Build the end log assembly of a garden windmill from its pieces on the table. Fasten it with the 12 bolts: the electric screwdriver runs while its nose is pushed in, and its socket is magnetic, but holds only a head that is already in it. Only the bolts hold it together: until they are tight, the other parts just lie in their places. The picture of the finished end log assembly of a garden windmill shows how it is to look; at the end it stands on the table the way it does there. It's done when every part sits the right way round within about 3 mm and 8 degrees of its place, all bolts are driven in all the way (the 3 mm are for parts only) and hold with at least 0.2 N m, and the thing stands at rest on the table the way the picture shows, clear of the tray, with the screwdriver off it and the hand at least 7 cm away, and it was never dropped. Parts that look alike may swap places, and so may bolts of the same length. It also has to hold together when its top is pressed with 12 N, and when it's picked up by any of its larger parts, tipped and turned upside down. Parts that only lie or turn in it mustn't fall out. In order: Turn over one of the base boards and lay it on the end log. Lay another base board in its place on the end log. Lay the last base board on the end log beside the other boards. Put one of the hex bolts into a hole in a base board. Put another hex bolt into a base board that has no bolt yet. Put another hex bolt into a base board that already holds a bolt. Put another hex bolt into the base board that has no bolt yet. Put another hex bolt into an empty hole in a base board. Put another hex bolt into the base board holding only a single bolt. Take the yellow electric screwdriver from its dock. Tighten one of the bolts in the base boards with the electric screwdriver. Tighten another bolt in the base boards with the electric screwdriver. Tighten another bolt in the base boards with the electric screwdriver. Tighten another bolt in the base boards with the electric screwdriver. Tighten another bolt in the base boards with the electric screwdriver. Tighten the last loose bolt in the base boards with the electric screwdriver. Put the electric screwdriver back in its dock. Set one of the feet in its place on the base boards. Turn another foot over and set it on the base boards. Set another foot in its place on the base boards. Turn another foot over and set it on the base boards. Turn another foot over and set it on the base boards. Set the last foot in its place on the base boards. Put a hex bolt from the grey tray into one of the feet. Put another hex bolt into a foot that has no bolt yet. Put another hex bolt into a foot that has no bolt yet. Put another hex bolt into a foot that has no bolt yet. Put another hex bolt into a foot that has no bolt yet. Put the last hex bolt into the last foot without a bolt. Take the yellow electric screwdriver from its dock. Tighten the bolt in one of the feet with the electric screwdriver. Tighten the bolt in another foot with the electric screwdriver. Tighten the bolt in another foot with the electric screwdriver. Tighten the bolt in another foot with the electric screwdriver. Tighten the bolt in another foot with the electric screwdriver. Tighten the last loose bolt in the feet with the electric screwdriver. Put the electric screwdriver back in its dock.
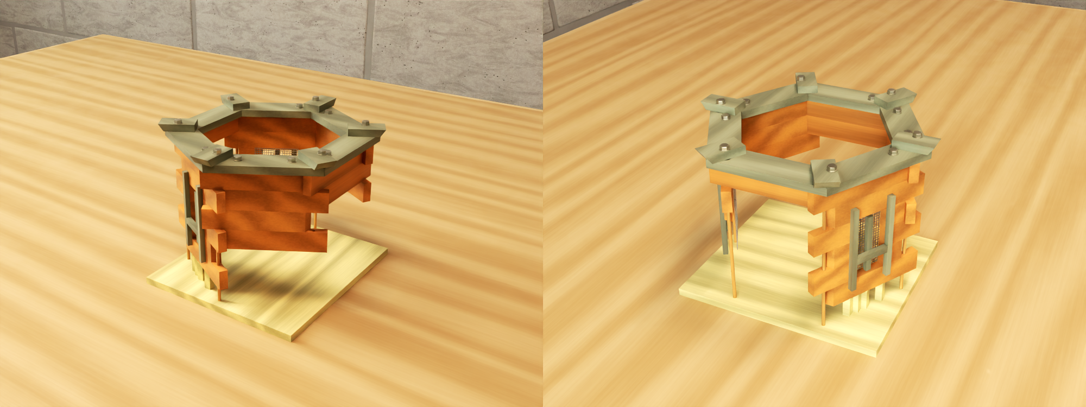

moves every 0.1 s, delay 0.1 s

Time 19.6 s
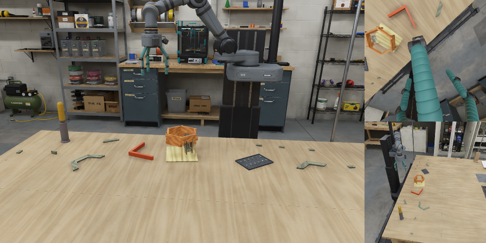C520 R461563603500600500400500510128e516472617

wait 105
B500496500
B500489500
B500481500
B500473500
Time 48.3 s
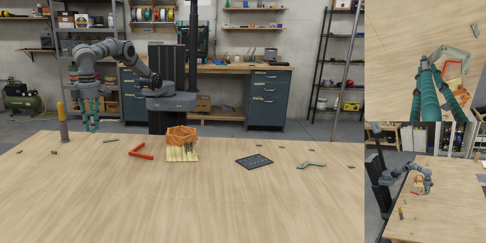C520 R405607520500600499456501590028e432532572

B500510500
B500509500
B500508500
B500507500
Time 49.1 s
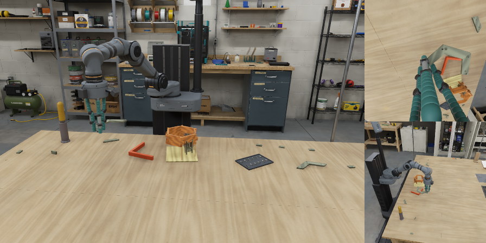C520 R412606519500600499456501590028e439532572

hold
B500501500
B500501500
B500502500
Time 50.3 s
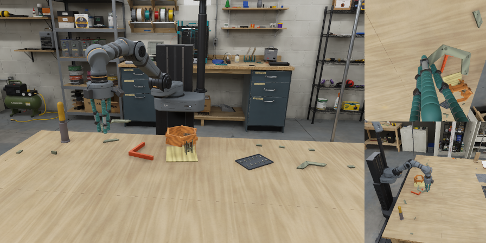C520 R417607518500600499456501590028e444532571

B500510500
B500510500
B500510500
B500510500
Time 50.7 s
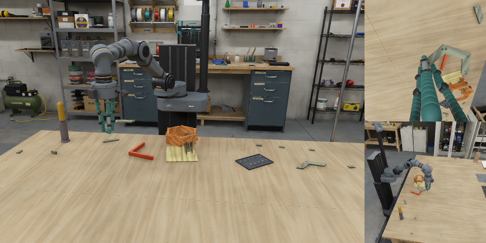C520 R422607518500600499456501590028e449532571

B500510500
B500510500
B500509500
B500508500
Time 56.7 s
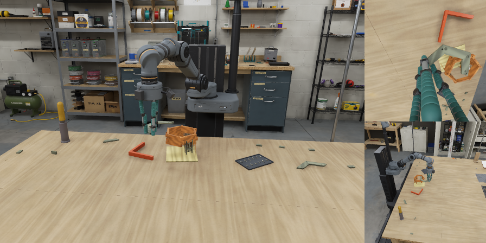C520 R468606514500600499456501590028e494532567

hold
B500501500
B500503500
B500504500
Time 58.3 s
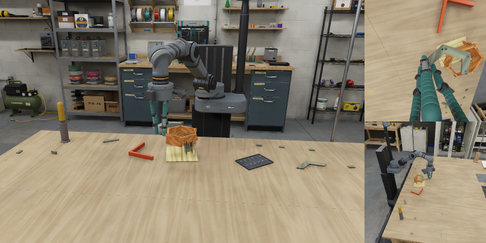C520 R479606513500600499456501590028e505532566

B500509501
B500509500
B500508500
B500507500
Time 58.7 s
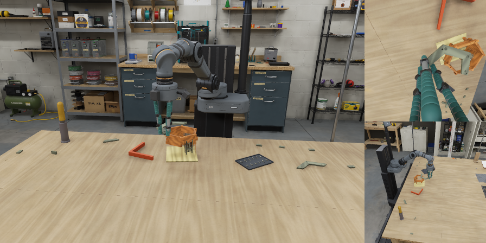C520 R483606512500600499456501590028e509532565

B500506500
B500505500
B500504500
hold
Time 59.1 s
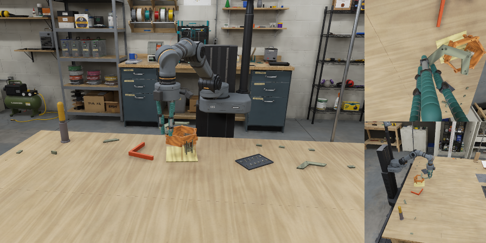C520 R485606512500600499456501590028e512532565

hold
B500501500
B500502500
B500503500
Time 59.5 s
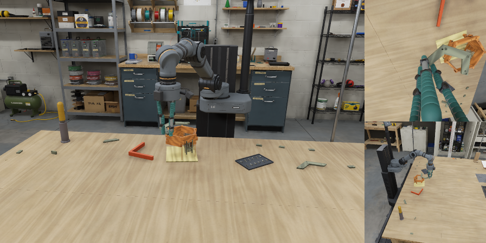C520 R486607512500600499456501590028e512532565

B500505500
B500507500
B500508500
B500508500
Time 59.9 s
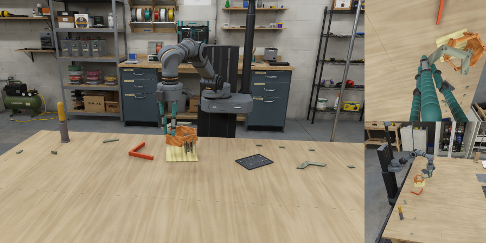C520 R488607512500600499456501590028e514532565

B500509500
B500510500
B500510500
B500510500
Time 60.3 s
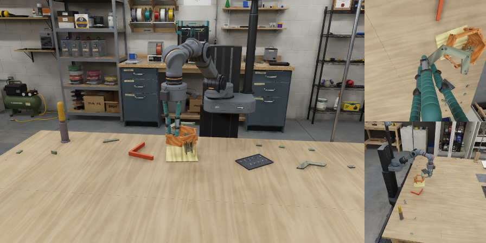C520 R492607511500600499456501590028e518532564

B500510500
B499510500
B499509500
B501508500
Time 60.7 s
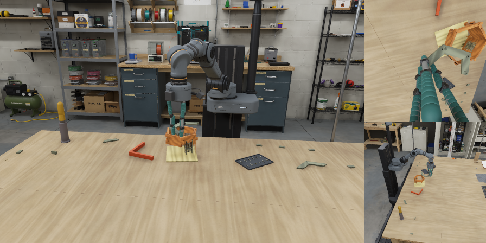C520 R497607511500600500456501590028e522532564

B501508500
B499507500
B499505500
R500499501 B500504500
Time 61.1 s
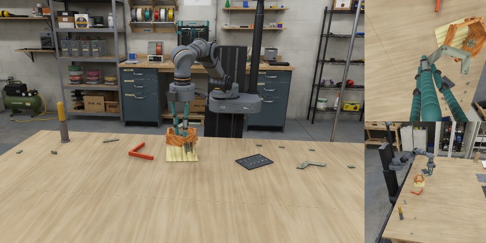C520 R500607511500600500456500590028e526532564

hold
hold
hold
hold
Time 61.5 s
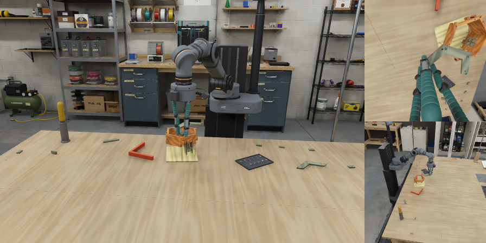C520 R501607511500600500456501590028e527532564

hold
hold
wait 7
R501500501
R508499503502497497500
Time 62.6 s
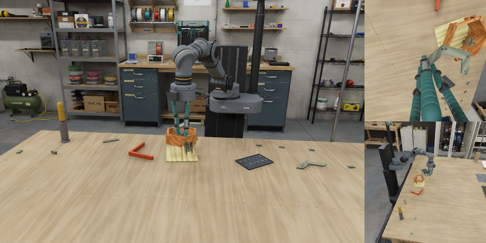C520 R500607511500600499456501590028e527532564

R518498507504494494500
R529501512507491490500
R539504517509488485500
R544506518509486482500
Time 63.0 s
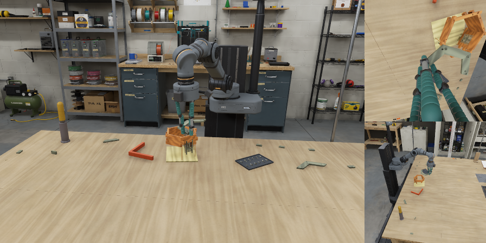C520 R508606514508600505449500586028e527533563

R547505518509485481500
R548506518509485480500
R549508518508485479500
R549512519507486478500
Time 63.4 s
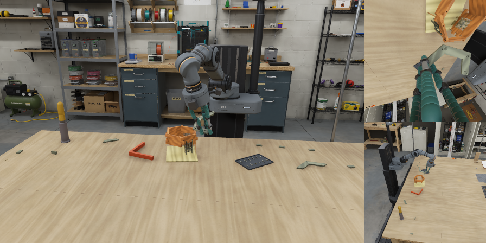C520 R528609521532592522432506573028e527537559

R548516519505487477500
R548517519504488477500
R546516518504489477500
R547515518503489477500
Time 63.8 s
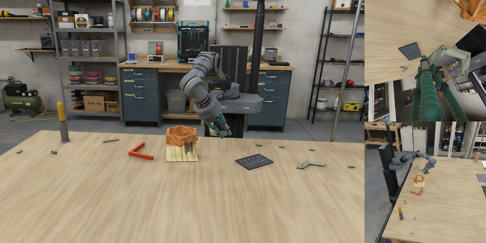C520 R549615529554576537423525559028e528543555

R547515518502490477500
R546515518502491476500
R545515518501492476500
R544515517500494476500
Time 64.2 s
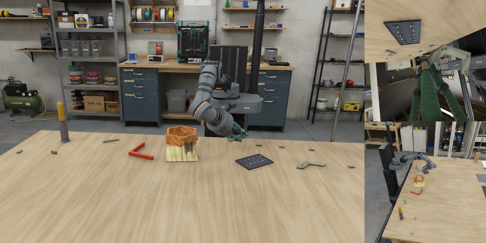C520 R569622537570552549428550548028e532553549

R544514516500495476500
R543514516500496476500
R542514516500497476500
R538512514500498479500
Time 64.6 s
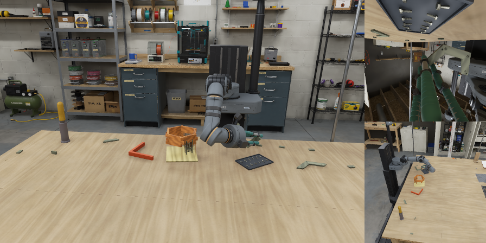C520 R589628544579524556447573543028e538568543

R532510512499499483500
R523509509499500488500
R515508506500501492500
R507505504500500496500
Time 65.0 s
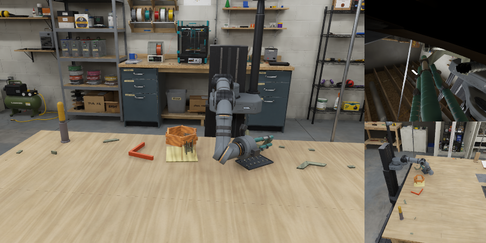C520 R603633549581503558468585541028e546583541

hold
R500500500500500500500
hold
hold
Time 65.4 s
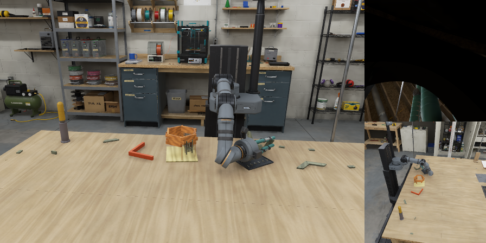C520 R605634550582500558471587541028e547586541

hold
R500502499
hold
R500502500
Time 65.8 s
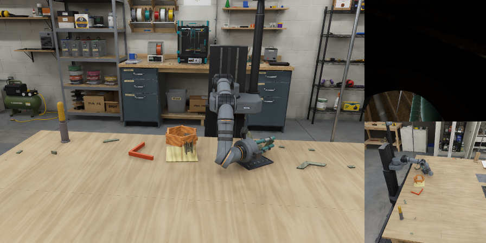C520 R605634550582500558471587541028e547586541

R500502500
R499502500
R499502499
R499502500
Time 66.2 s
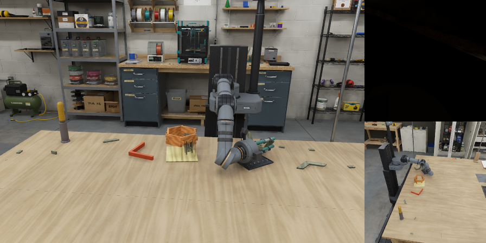C520 R605635550582500558471586541028e547587541

R500502500
R500500500
hold
hold
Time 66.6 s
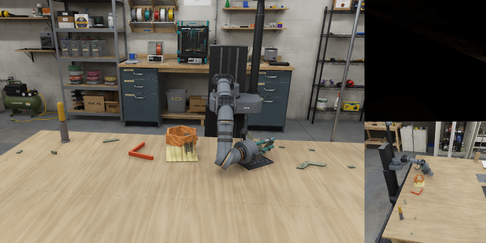C520 R604635550582500558471587541028e547588541

hold
hold
hold
R500500500500500500516
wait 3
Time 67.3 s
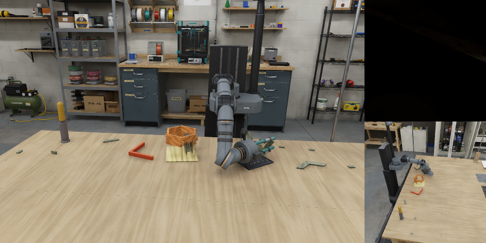C520 R604635550582500558471587541042e547588541

hold
hold
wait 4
R501500500497497504500
R501499500494494508500
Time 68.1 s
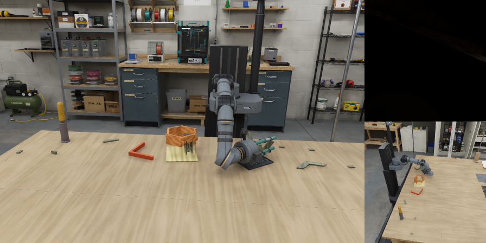C520 R604635550581501558470587541044e547588541

R502499500491492511500
R502499501490490514500
R502499501489489515500
R502499501489489515500
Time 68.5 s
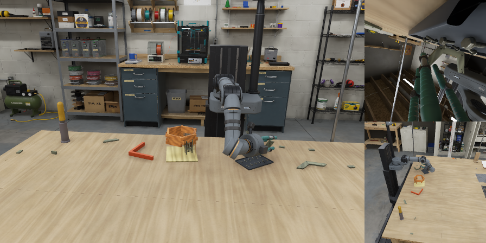C520 R605635550571523566451584524044e552576540

R502499502489489516500
R503499502488489516500
R503500502488488516500
R502500501489488516500
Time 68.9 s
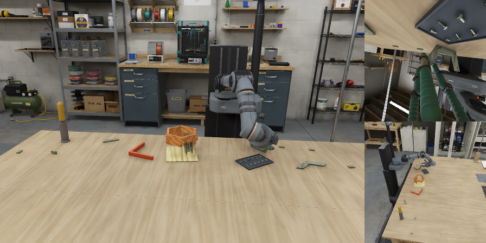C520 R606635550551550570430571501044e563560542

R503500501489489515500
R502500502489489515500
R502501503489488516500
R502501502489488516500
